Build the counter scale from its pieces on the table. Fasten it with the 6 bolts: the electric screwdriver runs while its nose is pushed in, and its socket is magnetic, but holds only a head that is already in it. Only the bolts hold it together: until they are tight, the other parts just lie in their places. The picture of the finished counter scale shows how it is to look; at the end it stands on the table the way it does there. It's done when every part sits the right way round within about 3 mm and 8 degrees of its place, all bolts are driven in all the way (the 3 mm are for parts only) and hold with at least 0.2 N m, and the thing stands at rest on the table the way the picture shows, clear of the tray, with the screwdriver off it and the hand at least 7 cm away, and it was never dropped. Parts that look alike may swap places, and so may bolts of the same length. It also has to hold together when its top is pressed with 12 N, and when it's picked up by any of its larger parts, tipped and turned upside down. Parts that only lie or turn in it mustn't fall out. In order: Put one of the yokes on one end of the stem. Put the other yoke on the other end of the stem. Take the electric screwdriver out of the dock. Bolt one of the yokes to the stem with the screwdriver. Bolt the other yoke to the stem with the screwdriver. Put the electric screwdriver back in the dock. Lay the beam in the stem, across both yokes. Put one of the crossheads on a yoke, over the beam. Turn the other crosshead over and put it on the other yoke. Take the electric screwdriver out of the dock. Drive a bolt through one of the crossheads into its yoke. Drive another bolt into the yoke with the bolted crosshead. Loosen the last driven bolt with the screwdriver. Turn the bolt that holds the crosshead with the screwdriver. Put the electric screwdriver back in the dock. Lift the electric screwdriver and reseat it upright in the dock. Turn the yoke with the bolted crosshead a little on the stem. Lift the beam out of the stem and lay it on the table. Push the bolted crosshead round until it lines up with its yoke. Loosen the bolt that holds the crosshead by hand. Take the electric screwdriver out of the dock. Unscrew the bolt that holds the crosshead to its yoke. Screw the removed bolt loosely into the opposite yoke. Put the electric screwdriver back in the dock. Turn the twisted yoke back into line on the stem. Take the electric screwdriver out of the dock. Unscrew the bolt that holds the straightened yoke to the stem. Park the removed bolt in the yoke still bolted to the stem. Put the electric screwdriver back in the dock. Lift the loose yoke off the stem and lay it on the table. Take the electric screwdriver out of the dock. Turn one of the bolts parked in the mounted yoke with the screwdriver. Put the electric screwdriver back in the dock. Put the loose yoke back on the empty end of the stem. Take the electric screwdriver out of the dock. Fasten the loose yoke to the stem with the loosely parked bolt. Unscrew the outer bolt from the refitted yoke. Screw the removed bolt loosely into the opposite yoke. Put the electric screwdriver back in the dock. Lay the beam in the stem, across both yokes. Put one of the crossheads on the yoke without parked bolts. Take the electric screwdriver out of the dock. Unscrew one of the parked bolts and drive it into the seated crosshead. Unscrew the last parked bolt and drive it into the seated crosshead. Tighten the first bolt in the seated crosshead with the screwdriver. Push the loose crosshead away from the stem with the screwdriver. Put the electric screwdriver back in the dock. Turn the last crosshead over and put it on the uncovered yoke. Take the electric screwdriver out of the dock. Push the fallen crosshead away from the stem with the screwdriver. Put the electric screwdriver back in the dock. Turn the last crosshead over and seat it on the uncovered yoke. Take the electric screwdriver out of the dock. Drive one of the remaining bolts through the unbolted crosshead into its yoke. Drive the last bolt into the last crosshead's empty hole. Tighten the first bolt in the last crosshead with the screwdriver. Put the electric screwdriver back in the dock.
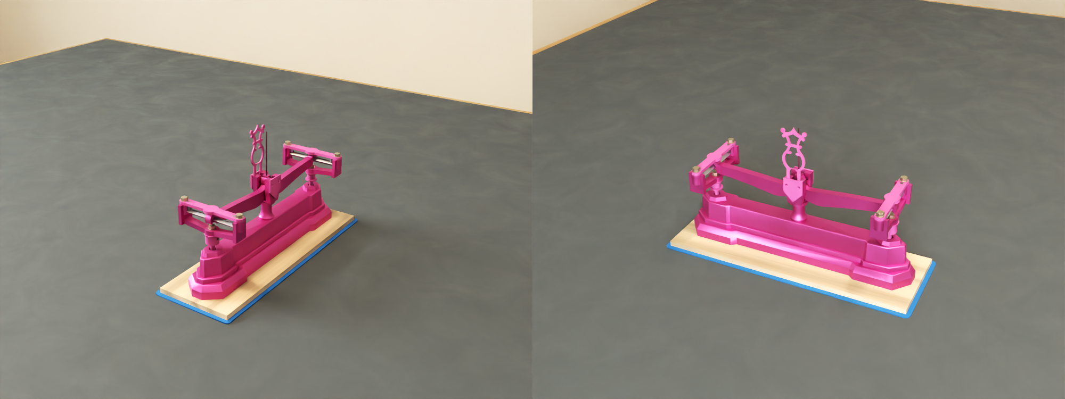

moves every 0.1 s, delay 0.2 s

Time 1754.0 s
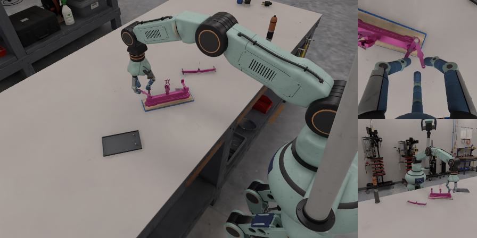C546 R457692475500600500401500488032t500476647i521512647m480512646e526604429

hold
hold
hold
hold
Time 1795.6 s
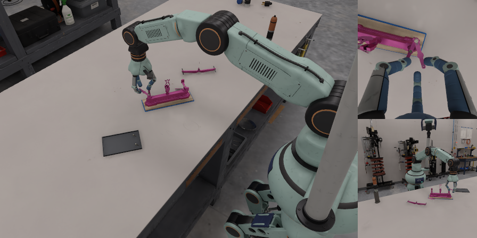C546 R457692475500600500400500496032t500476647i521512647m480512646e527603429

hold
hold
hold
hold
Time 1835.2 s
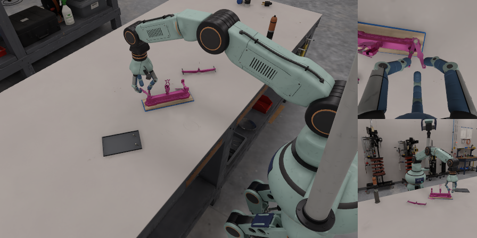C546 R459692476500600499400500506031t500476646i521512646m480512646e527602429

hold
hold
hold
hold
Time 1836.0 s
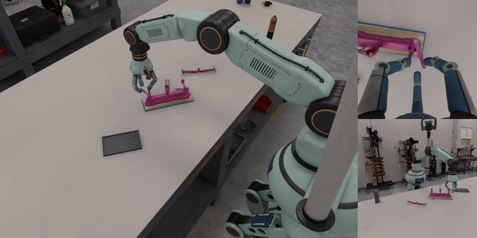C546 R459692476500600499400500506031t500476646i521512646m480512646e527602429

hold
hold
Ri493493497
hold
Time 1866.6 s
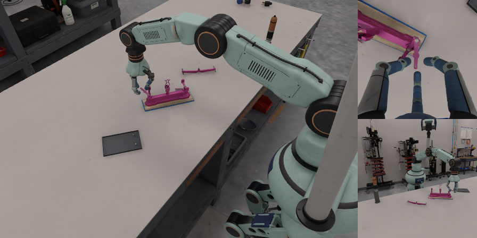C546 R455692474500600500404500474032t500476647i521512646m480512646e525606428

R497499497500492500500
R498500496500490500500
R498500495500489500500
R497500495500489500500t500500499
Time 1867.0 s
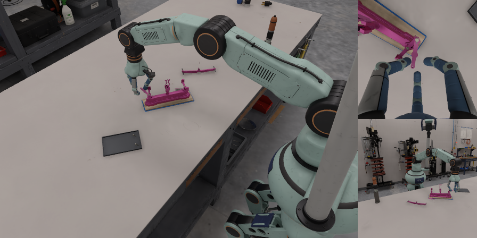C546 R454692472500600500408500461032t500476647i521512646m480512646e525606427

R496500495500488500500
R497500495500488500500t500503498
R497500494500488500500t500506498
R496500493500488500500
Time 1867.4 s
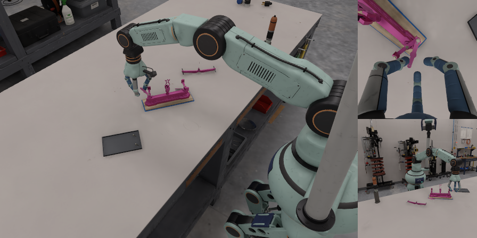C546 R453692471500600500416500446035t500471648i521512646m480512646e524605427

R496500493500489500500t500509497
R495501493500491501500t500512497
R495501494499494501500t500514496
R496500495499497500500t500517495
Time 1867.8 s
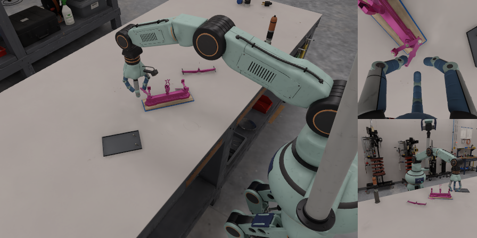C546 R453692469501600500427501432037t500467648i521512646m480512646e524605426

Rt500519495
Rt500521494
Rt500523493
Rt500524492
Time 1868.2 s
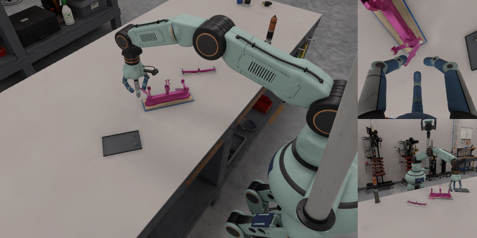C546 R453692469501600500429501429038t500467649i521512646m480512646e524605426

R495501495t500524492
Rt500525491
Rt500525490
hold
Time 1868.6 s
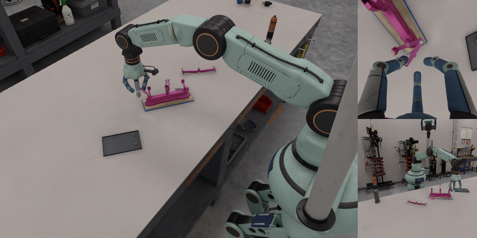C546 R453692469501600500429501429034t500472648i521512646m480512646e524605426

hold
hold
hold
Rt500516492
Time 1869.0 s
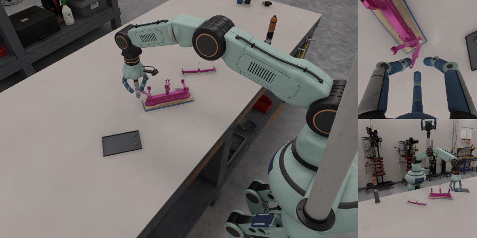C546 R452692469501600500430500429030t500478646i521512646m480512646e524605426

hold
Rt500516493
Rt500515493
hold
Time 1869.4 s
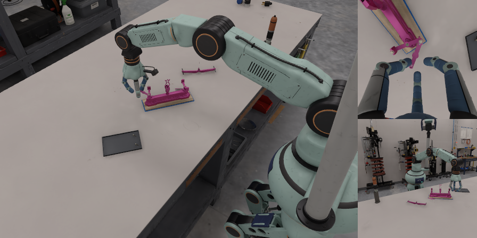C546 R452692469501600500430500429030t500478646i521512646m480512646e524605426

Rt500514493
hold
Rt500514494
Rt500514494
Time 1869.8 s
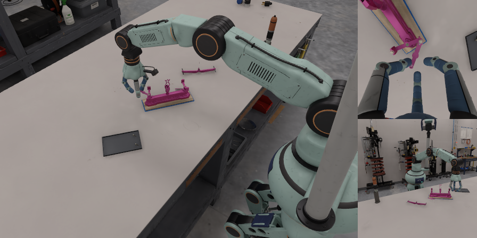C546 R452692469501600500430500429030t500478646i521512646m480512646e524605426

Rt500513494
hold
hold
hold
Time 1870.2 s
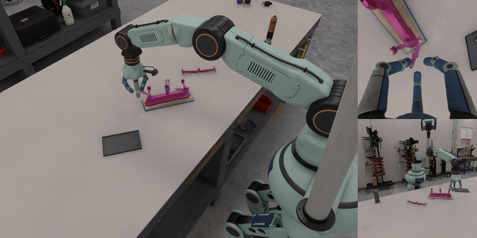C546 R452692469501600500430500429031t500477646i521512646m480512646e524605426

Rt500513495
hold
Rt500512495
hold
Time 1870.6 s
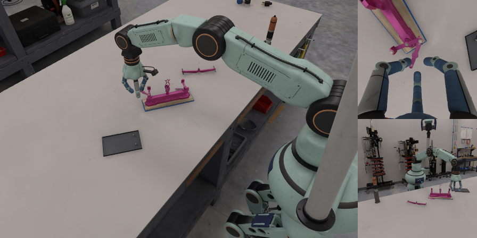C546 R452692469501600500430500429031t500477646i521512646m480512646e524605426

hold
Rt500512495
hold
hold
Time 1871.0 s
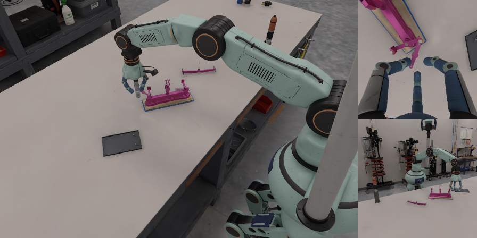C546 R452692468501600500430500429031t500477646i521512646m480512646e524605426

hold
hold
Rt500511495
hold
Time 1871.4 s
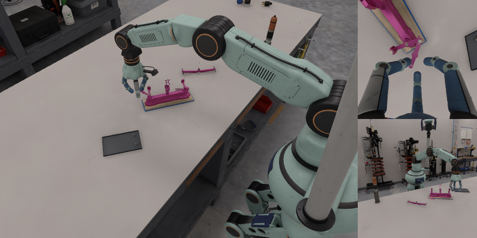C546 R452692468501600500430500429031t500477646i521512646m480512646e524605426

hold
hold
hold
hold
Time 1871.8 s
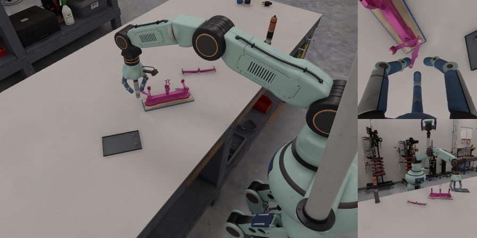C546 R452692468501600500430500429031t500476646i521512646m480512646e524605425

Rt500511496
hold
hold
hold
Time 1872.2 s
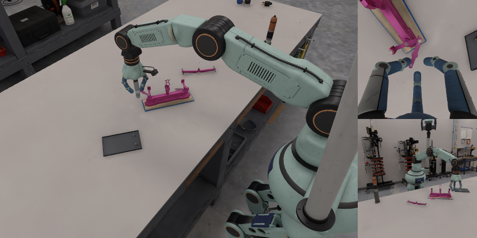C546 R452692468501600500430500429031t500476646i521512646m480512646e524605425

hold
hold
hold
hold
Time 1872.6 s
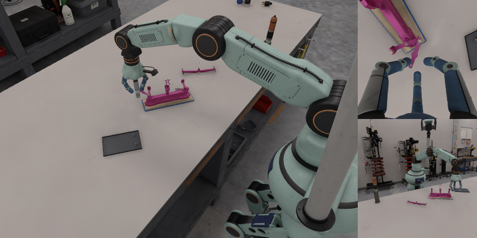C546 R452692468501600500430500429032t500476647i521512646m480512646e524605425

hold
hold
hold
hold
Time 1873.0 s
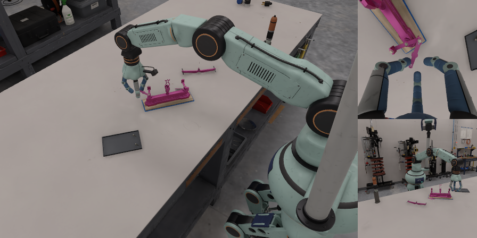C546 R452692468501600500430500429032t500476647i521512646m480512646e524605425

hold
Rt500511496
hold
hold
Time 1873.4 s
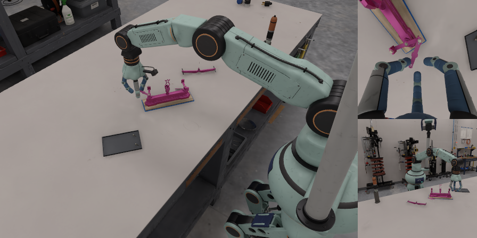C546 R452692468501600500430500429032t500476647i521512646m480512646e524605425

hold
hold
hold
hold
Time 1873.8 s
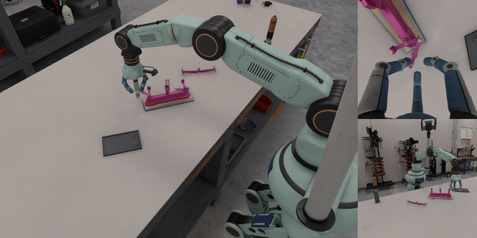C546 R452692468501600500430500429032t500476647i521512646m480512646e524605425

hold
hold
hold
R498500498500502501500
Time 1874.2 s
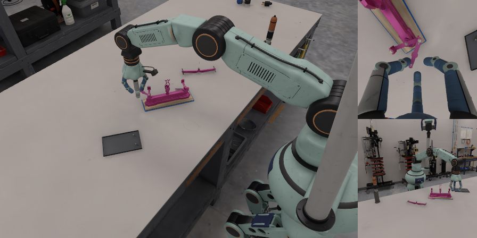C546 R452692468501600500430500429032t500476647i521512646m480512646e524605425

R499500499500505501500
R499500500500507500500t500510496
R499500502500508500500
R500500502500509500500
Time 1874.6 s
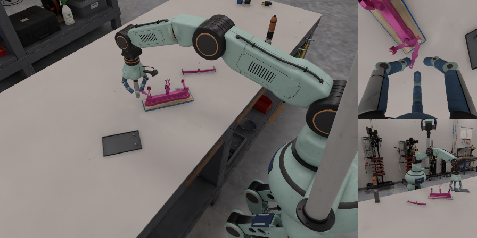C546 R452692469500600500426500432031t500477646i521512646m480512646e524605426

R501500502500509500500t500507497
R501500503500509500500
R501499503500509500500t500504498
R501499504500509500500t500502499
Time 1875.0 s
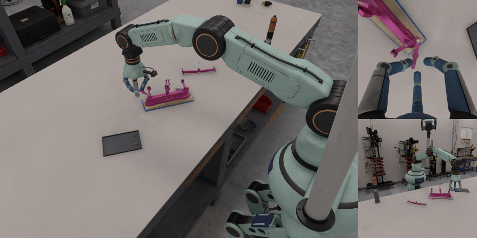C546 R453692470500600500419500442028t500481645i521512646m480512646e524606426

R502500504500509500500t500499500
R502501503500507500500t500496502
R501500502500504500500t500494502
R500499501500502500500t500495502
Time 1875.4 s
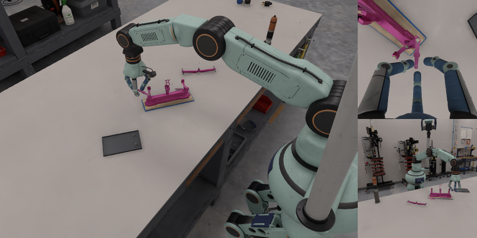C546 R453692471500600500412500452027t500483644i521512646m480512646e524606427

hold
Rt500498501
hold
hold
hold
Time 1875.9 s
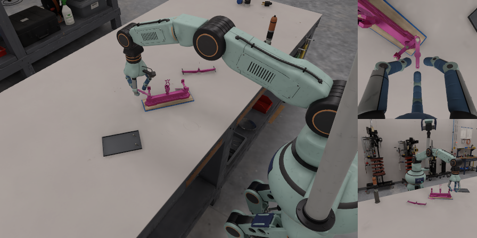C546 R453692472500600500410500456032t500476647i521512646m480512646e524606427

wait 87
R501500500500501500500
R501500500500502500500
R501500501500504500500
R501500502500505500500
R501500502500505500500
R501500502500505500500
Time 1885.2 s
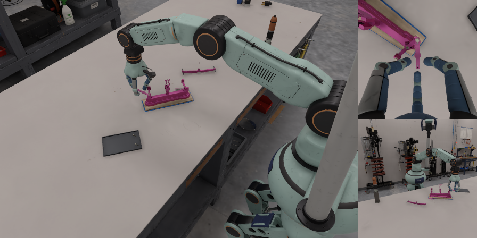C546 R454692472500600500408500460032t500476647i521512646m480512646e525606427

R501500502500506500500
R501500502500506500500
R501500501500504500500
R501500501500503500500
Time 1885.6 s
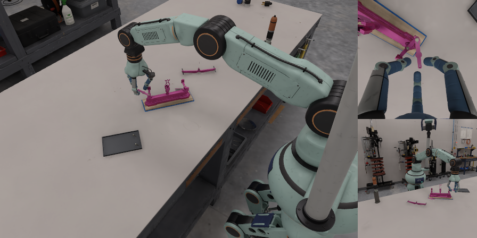C546 R454692473500600500406500467032t500476647i521512646m480512646e525606428

hold
hold
hold
hold
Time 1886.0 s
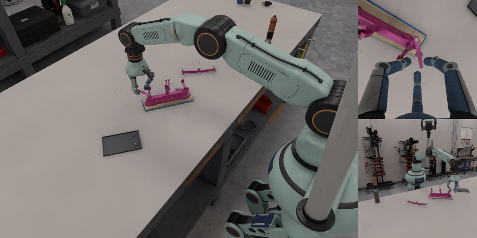C546 R455692473500600500404500471032t500476647i521512646m480512646e525606428

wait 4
R501500500
R501500500500501500500
R501500500500502500500
R501500501500502500500
R501500501500502500500
hold
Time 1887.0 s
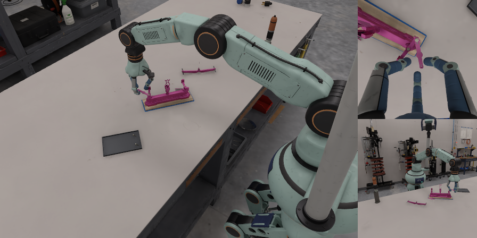C546 R455692473500600500404500473032t500476647i521512646m480512646e525605428

hold
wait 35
R500500501500501500500
hold
R501500501500502500500
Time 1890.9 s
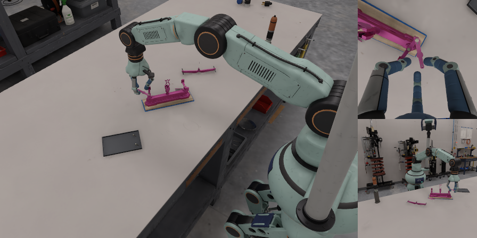C546 R455692474500600500403500475032t500476647i521512646m480512646e525605428

hold
R501500501500502501500
hold
hold
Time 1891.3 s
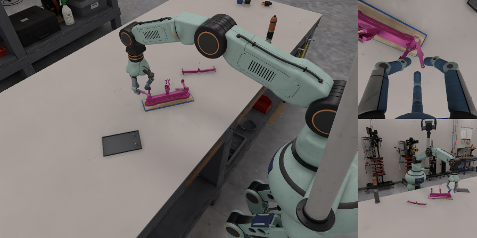C546 R455692474500600500403500477032t500476647i521512646m480512646e525605428

R500500500
Ri499500500
hold
Ri499499500
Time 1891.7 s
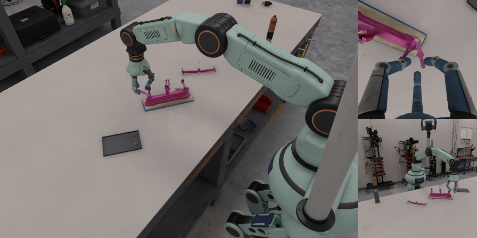C546 R456692474499600500402499478032t500476647i521512647m480512646e526604428

hold
hold
Ri498499500
hold
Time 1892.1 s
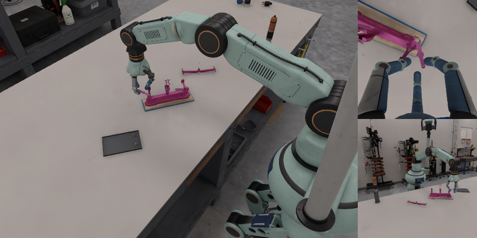C546 R456692474499600500402499478032t500476647i521512647m480512646e526604428

hold
hold
Ri499499499
hold
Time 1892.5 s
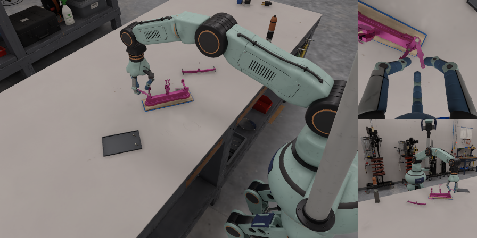C546 R456692474499600500402499478032t500476647i521512647m480512646e526604428

hold
hold
hold
Ri499498499
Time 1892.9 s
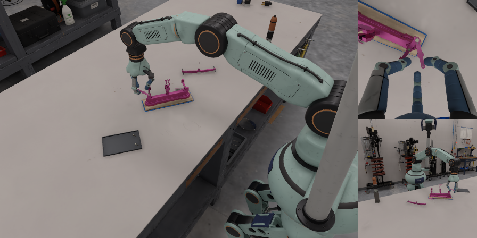C546 R456692474499600500402499478032t500476647i521512647m480512646e526604428

hold
hold
hold
Ri498499500
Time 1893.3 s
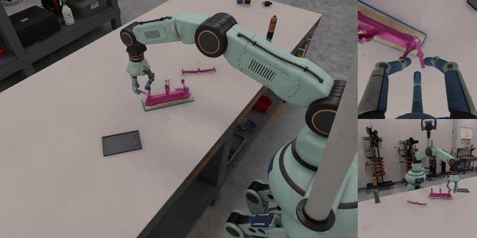C546 R456692474499600500402499478032t500476647i521512646m480512646e526604428

hold
hold
hold
hold
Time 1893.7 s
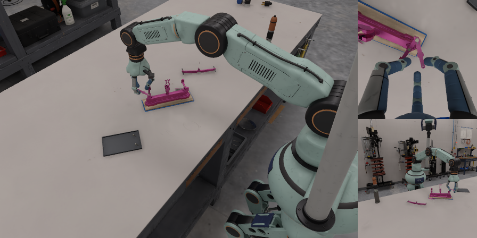C546 R456692474499600500402499478032t500476647i521512647m480512646e526604428

hold
hold
hold
hold
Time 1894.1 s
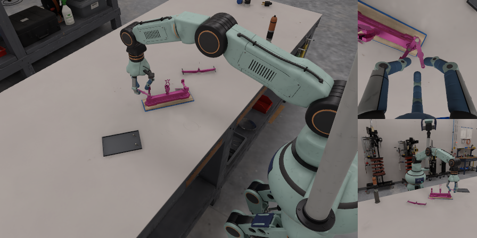C546 R456692474499600500402499478032t500476647i521512647m480512646e526604428

hold
hold
hold
hold
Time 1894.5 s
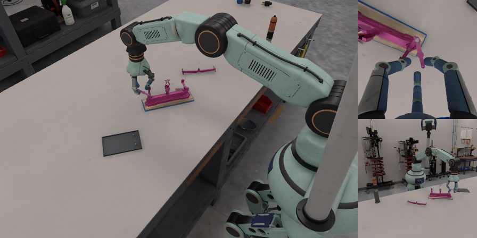C546 R456692474499600500402499478032t500476647i521512647m480512646e526604428

hold
hold
Ri499498499
hold
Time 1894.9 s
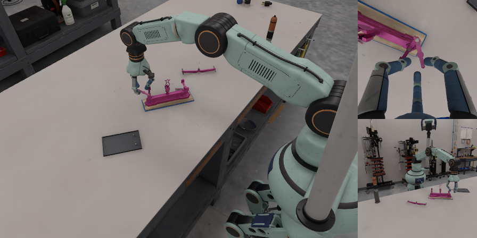C546 R456692474499600500402499478032t500476647i521512647m480512646e526604428

hold
hold
R500500500500501499500
R501500501500502499500
